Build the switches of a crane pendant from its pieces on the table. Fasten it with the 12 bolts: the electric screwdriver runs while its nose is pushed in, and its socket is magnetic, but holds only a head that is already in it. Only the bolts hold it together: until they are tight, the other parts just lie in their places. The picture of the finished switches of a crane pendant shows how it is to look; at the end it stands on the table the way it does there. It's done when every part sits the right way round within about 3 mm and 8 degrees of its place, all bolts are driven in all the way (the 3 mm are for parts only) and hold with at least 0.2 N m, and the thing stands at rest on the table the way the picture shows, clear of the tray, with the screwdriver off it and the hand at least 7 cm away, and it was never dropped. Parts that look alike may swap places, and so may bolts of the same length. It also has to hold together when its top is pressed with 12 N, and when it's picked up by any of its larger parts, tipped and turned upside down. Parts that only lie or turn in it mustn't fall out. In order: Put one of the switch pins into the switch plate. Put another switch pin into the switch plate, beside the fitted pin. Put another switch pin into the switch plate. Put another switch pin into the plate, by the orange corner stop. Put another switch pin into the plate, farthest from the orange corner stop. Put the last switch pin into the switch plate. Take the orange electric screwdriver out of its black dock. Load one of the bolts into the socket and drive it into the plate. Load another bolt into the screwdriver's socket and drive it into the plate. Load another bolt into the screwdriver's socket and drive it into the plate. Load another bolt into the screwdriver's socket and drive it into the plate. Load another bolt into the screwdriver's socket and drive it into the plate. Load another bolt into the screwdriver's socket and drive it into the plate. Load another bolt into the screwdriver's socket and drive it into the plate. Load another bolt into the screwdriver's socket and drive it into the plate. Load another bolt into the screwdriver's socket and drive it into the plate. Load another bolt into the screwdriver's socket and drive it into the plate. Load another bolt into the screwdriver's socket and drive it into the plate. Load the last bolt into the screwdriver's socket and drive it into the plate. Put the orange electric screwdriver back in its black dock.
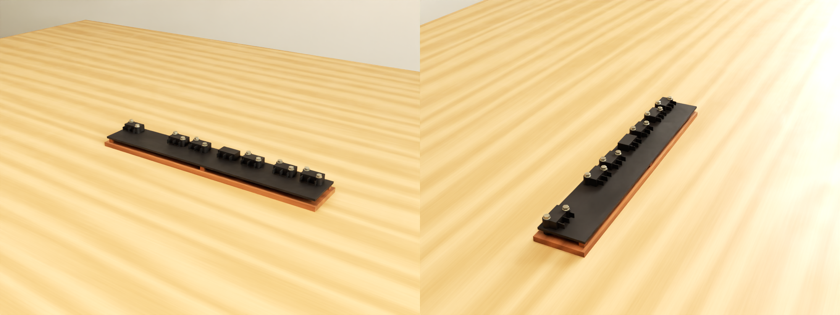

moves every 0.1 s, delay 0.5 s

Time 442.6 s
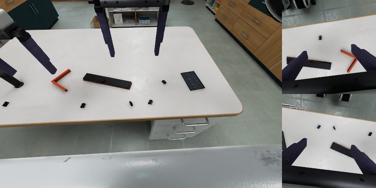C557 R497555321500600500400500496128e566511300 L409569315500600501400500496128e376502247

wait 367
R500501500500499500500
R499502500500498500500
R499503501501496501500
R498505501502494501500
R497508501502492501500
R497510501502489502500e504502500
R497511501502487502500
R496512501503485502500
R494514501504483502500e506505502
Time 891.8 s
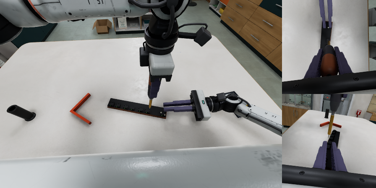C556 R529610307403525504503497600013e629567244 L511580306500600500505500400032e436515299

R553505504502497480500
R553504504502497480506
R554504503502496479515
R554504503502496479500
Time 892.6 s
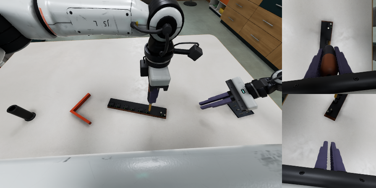C556 R575614310435576503491489599009e638538240 L511588306500600499505499400032e436519300

R554500505501496480500
R552501505500496481500
R548502503499496482500
R535507502500497486500
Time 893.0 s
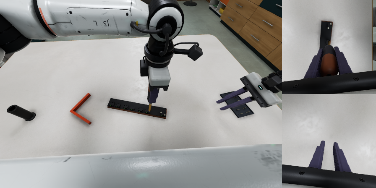C556 R599615311461592501482491598025e638533239 L511588306500600499505499400032e436519300

R520513501500498492500
R509517499500499496500
R503518499
R500514499
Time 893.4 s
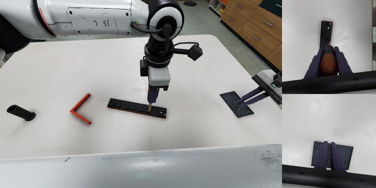C556 R623616313489599500474497597010e638533239 L511588306500600499505499400032e436519300

R499508499
R499503499
hold
R500500500
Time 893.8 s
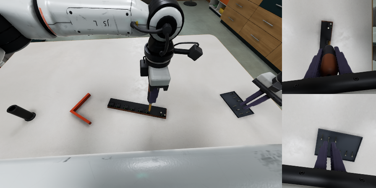C556 R631620313500600500472500596010e638535240 L511588306500600499505499400032e436519300

hold
hold
hold
hold
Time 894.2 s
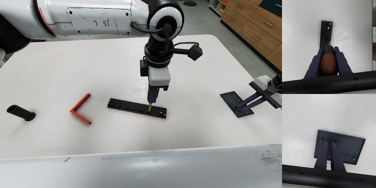C556 R631625313500600500472500596010e638537240 L511588306500600499505499400032e436519300

hold
hold
hold
hold
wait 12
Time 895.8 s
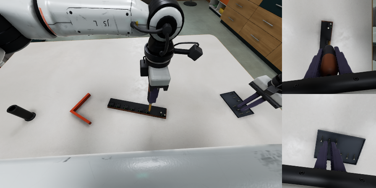C556 R631625313500600500472500596010e638537240 L511588306500600499505499400032e436519300

hold
hold
hold
hold
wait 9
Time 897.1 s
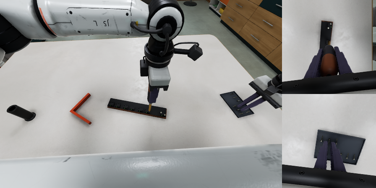C556 R631625313500600500472500596010e638537240 L511588306500600499505499400032e436519300

hold
hold
hold
hold
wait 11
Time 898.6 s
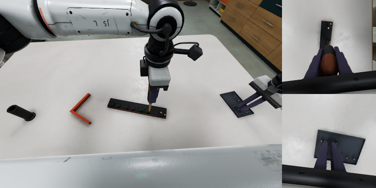C556 R631625313500600500472500596010e638537240 L511588306500600499505499400032e436519300

hold
hold
hold
hold
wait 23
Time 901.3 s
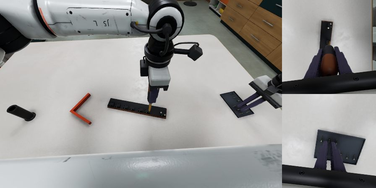C556 R631625313500600500472500596010e638537240 L511588306500600499505499400032e436519300

hold
hold
hold
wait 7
L500500500
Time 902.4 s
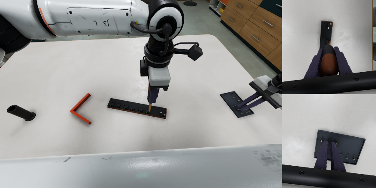C556 R631625313500600500472500596010e638537240 L511588306500600499505499400032e436519300

L500501501
L500501500
L500501500
hold
L500500500
L500500499
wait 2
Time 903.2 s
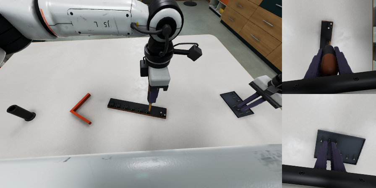C556 R631625313500600500472500596010e638537240 L511589306500600499505499400032e436520300

L499500500
hold
L500500500
hold
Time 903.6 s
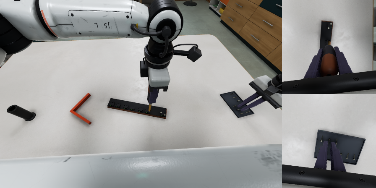C556 R631625313500600500472500596010e638537240 L511589306500600499505499400032e436520300

hold
hold
hold
L500499500
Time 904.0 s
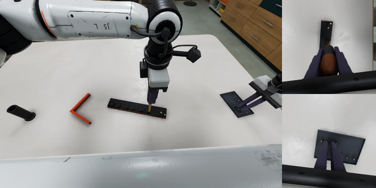C556 R631625313500600500472500596010e638537240 L511590306500600499505499400032e436520300

L500500500
hold
L500500500
L500500500
L500500500
hold
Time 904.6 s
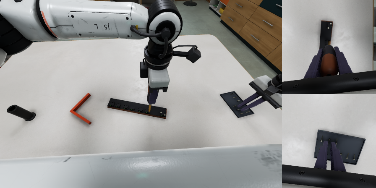C556 R631625313500600500472500596010e638537240 L511590306500600499505499400032e436520300

hold
hold
hold
L500500500
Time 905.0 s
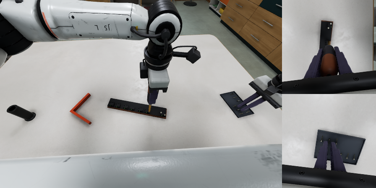C556 R631625313500600500472500596010e638537240 L511590306500600499505499400032e436520300

L500502500
L500502500
L500501500
hold
L500500500
L500500500
L500501500
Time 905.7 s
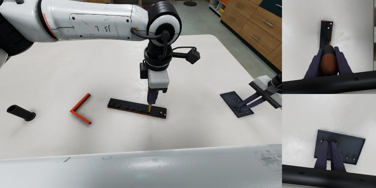C556 R631625313500600500472500596010e638537240 L511591306500600499505499400032e436521300

hold
L500501499
hold
hold
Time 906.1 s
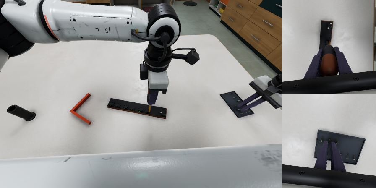C556 R631625313500600500472500596010e638537240 L511592306500600499505499400032e436521300

L500501500500500500500
hold
hold
hold
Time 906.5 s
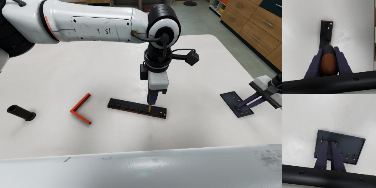C556 R631625313500600500472500596010e638537240 L511592306500600500505500400032e436521300

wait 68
R500501500
R500503500500501500500
R501505500
R501506499500501500500
R500507499500501500500
R500506499
R500505500
R500504501
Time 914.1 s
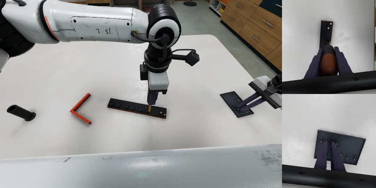C556 R631626313500600500472500596010e638537240 L511592306500600500505500400032e436521300

hold
R500501500
R500501500500500500490
hold
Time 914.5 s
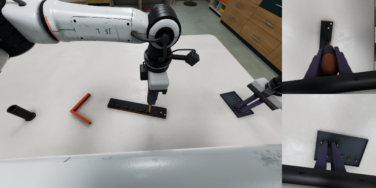C556 R631628312500600500473500596010e638538241 L511592306500600500505500400032e436521300

hold
hold
hold
hold
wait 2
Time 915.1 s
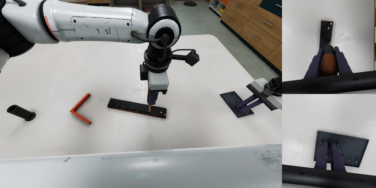C556 R631629312500600500473500596004e638539241 L511592306500600500505500400032e436521300

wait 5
R500499500
R500495500
R499489501
R496484501500500501500
R486486500500501503500
R474492500500503506500
R461495500500504510500
R450496499500504513500
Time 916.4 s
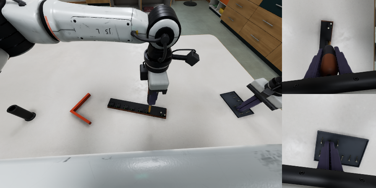C556 R631628312500600500473500596002e638538241 L511592306500600500505500400032e436521300

R444496499499505513500
R443496498499505513500
R443495499499505514500
R443495500499505514500
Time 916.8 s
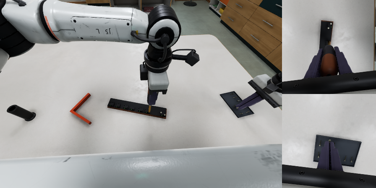C556 R625622312496600501475498597002e638536240 L511592306500600500505500400032e436521300

R444495500499505514500
R445495498499504514500
R445495498499504514500
R445495499498505514500
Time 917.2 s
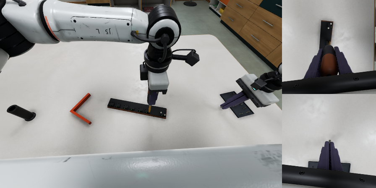C556 R602621312477597501483495598002e638538241 L511592306500600500505500400032e436521300

R444495499497505513500
R443493500498504513500
R445493500498504513500e491522511
R449495499498503513500
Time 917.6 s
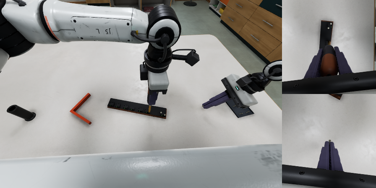C556 R577618311458591501491494599002e637544243 L511592306500600500505500400032e436521300

R459502499498502510500
R470510500499502506500
R479515501
R486518501
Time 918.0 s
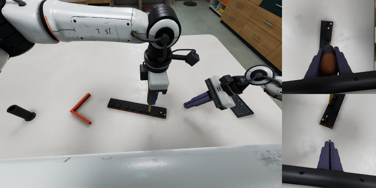C556 R552616311441581502499497600002e634554247 L511592306500600500505500400032e436521300

R491516501500500500500
R495512500
R497509499
R498507500
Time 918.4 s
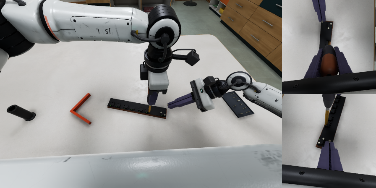C556 R533616311430571502503500600002e629564251 L511592306500600500505500400032e436521300

R499507499
R500508499
R500508499
hold
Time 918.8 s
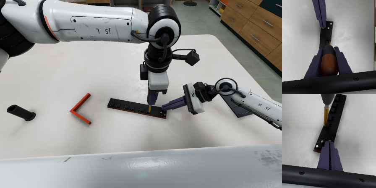C556 R529623311429571502504500600002e626569253 L511592306500600500505500400032e436521300

hold
hold
hold
hold
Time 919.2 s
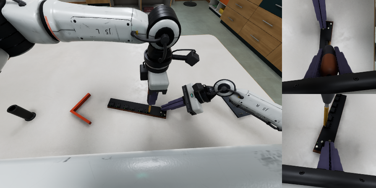C556 R528624311429570503504500600002e625570253 L511592306500600500505500400032e436521301

L500503500
L500504500
L500504500
L500504500
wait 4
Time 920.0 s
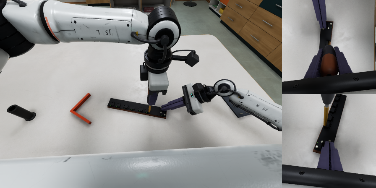C556 R528624311429570503504500600002e625570253 L511592306500600500505500400032e436521301

L500504500
hold
L500505500
hold
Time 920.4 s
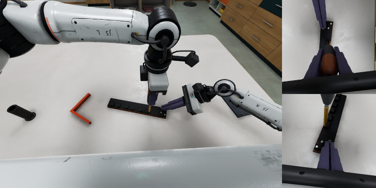C556 R528624311429570503504500600002e625570253 L511593306500600500505500400032e436521301

hold
L500505500
hold
hold
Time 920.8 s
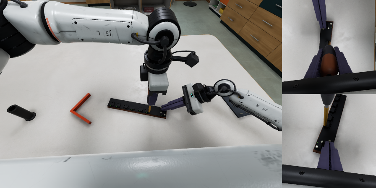C556 R528624311429570503504500600002e625570253 L511593306500600500505500400032e436522301

L500505500
hold
hold
L500505500
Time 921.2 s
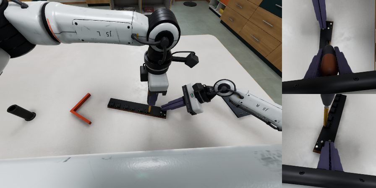C556 R528624311429570503504500600002e625570253 L511593306500600500505500400032e436522301

hold
L500505500
hold
L500506500
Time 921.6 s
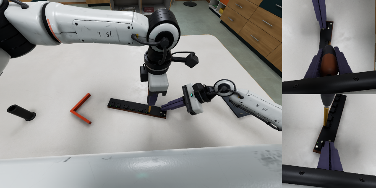C556 R528624311429570503504500600002e625570253 L511593306500600500505500400032e436522301

hold
hold
hold
hold
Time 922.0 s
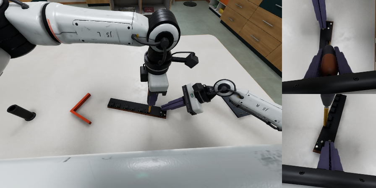C556 R528624311429570503504500600002e625570253 L511594306500600500505500400032e436522301

hold
hold
hold
hold
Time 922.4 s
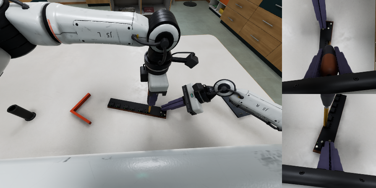C556 R528624311429570503504500600002e625570253 L511594306500600500505500400032e436522301

hold
hold
L500505500
hold
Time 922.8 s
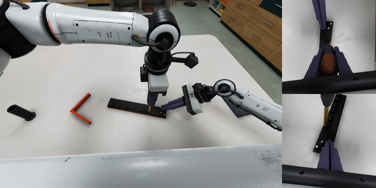C556 R528624311429570503504500600002e625570253 L511594306500600500505500400032e436522301

L500506500
hold
hold
hold
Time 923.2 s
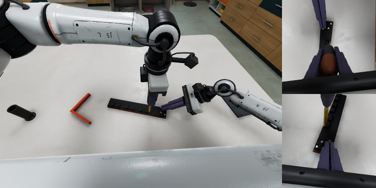C556 R528624311429570503504500600002e625570253 L511594306500600500505500400032e436522301

hold
hold
hold
hold
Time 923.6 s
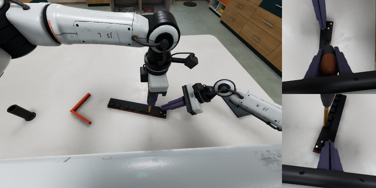C556 R528624311429570503504499600002e625570253 L511594306500600500505500400032e436522301

hold
hold
hold
L500505500
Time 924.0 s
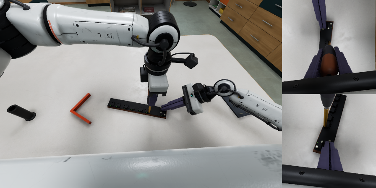C556 R528624311429570503504500600002e625570253 L511594306500600500505500400032e436522301

hold
hold
L500506500
hold
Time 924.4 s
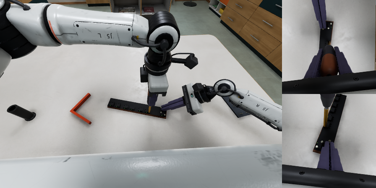C556 R528624311429570503504500600002e625570253 L511594306500600500505500400032e436522301

hold
hold
hold
L500505500
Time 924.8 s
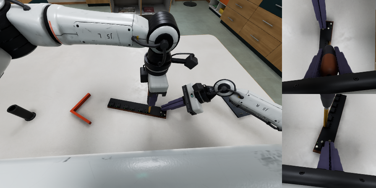C556 R528624311429570503504500600002e625570253 L511594306500600500505500400032e436522301

hold
hold
hold
hold
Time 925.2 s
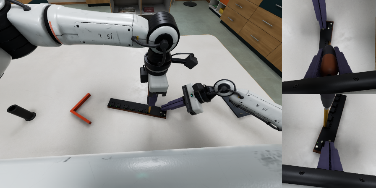C556 R528624311429570503504500600002e625570253 L511595306500600500506500400032e436522301

hold
hold
hold
hold
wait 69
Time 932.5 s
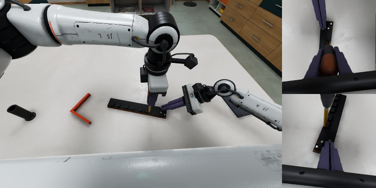C556 R528624311429570503504499600002e625570253 L511595306500600500505500400032e436522301

hold
hold
hold
hold
